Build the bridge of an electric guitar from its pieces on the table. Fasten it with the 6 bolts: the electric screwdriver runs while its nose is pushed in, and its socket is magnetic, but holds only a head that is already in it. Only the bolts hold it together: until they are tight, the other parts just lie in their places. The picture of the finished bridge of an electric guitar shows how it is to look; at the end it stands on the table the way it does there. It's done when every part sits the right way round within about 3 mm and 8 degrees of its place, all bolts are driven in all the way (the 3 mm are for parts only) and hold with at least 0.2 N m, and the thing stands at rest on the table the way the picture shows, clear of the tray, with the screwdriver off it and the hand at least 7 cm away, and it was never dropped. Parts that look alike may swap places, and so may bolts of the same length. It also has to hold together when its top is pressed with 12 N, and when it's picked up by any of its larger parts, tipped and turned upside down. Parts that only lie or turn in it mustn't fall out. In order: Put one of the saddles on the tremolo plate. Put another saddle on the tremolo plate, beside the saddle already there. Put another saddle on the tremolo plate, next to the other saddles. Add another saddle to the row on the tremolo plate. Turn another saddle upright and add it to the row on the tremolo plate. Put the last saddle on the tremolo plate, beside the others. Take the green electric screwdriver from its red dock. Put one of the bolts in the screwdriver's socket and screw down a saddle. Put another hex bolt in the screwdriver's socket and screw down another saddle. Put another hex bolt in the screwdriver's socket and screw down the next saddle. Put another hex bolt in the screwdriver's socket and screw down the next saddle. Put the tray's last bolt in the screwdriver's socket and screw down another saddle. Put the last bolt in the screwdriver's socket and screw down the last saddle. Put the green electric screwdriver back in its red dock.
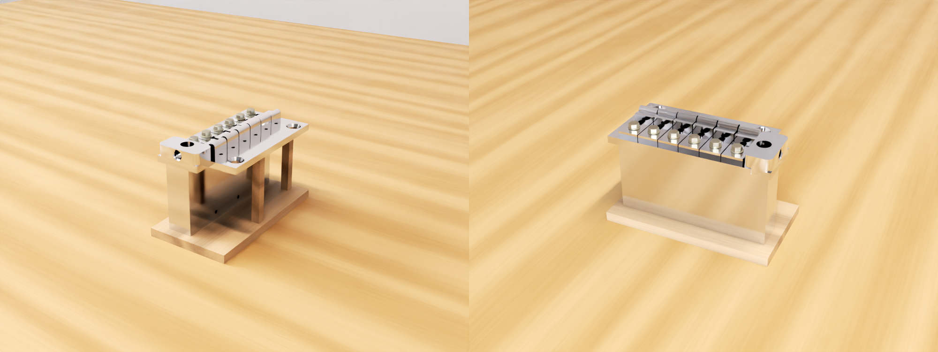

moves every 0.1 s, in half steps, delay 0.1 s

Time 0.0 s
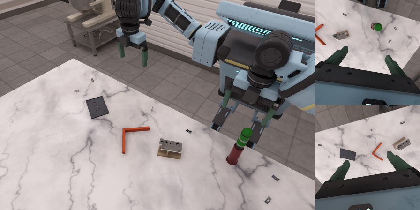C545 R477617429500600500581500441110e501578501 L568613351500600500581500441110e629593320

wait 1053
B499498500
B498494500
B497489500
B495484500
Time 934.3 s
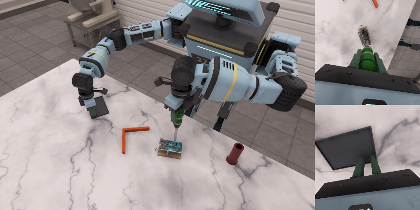C545 R418698428500600500543500410019e449626496 L521643373500600500566500575035e597600363

hold
R500502500
R500504500
R500500500
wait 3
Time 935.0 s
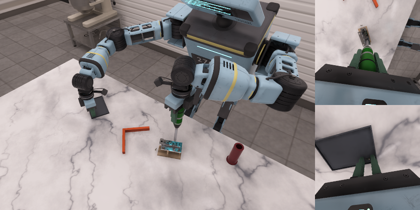C545 R418698427500600500543500410019e449626496 L521643373500600500566500575035e597600363

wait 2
R500500500500500500497
hold
R500500500500500500497
hold
R500500500500500500497
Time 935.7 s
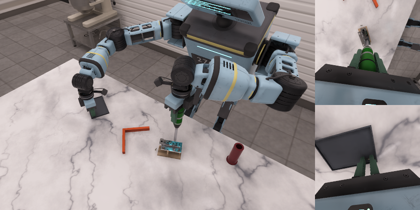C545 R418698428500600500543500410013e449626496 L521643373500600500566500575035e597600363

hold
R500500500500500500497
hold
hold
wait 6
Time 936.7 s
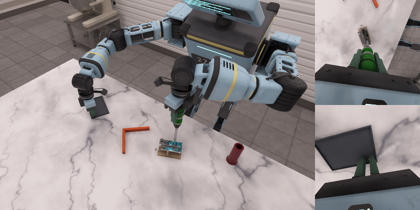C545 R418698427500600500543500410013e449626496 L521643373500600500566500575035e597600363

hold
hold
hold
hold
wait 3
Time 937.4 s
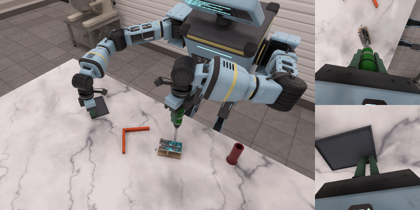C545 R418698427500600500543500410013e449626496 L521643373500600500566500575035e597600363

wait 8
R501498502
R501496502
R503496503
R505498506
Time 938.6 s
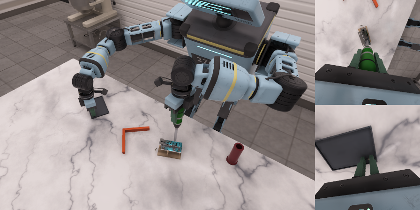C545 R418698428500600500543500410013e449626496 L521643373500600500566500575035e597600363

R507500512
R506502511
R503502503
R502502499
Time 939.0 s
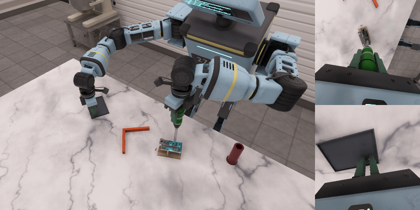C545 R419698429500600500543500410013e449626499 L521643373500600500566500575035e597600363

R502502499500500500506
hold
hold
hold
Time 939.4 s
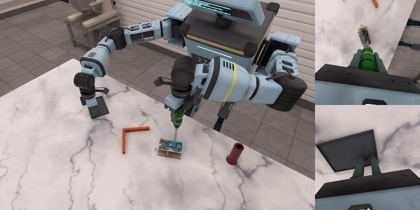C545 R420698429500600500543500410019e449626499 L521643373500600500566500575035e597600363

hold
R500496500
R500492500500500500497
R500490500500508500500
R498488501500518500497
R496490501500534500500
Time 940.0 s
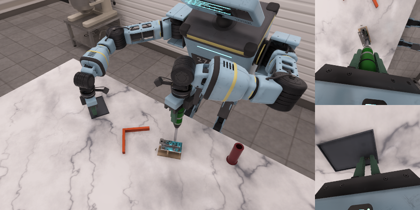C545 R420697429500600500541500409016e449626499 L521643373500600500566500575035e597600363

R494492502500550500497
R497496503500560500500
R498500504500566500500e500496503
R498500504500568500500
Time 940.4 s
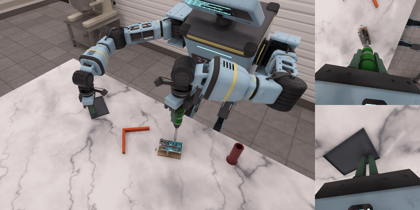C545 R419695430500600500508500400010e449626499 L521643373500600500566500575035e597600363

R498498504500570500500
R499500506500570500500
R499502506500570500500
R501500504500570500500e498496504
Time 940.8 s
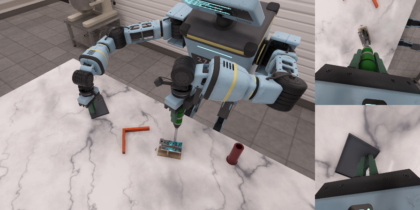C545 R418695431500600500457500410010e449626500 L521643373500600500566500575035e597599363

R501500502500568500500
R503498500500560500500
R501500502500550500500
R501500502500536500500
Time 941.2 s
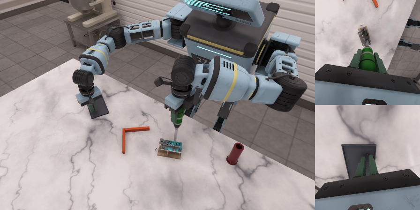C545 R418696431500600500422500437010e448625501 L521643373500600500566500575035e597600363

R500500500500522500500
hold
hold
hold
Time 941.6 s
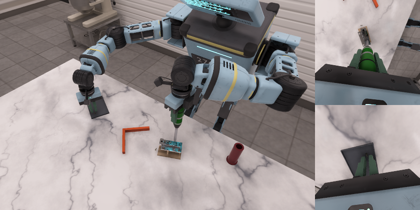C545 R419695431500600500410500457010e448626501 L521643373500600500566500575035e597600363

hold
hold
hold
hold
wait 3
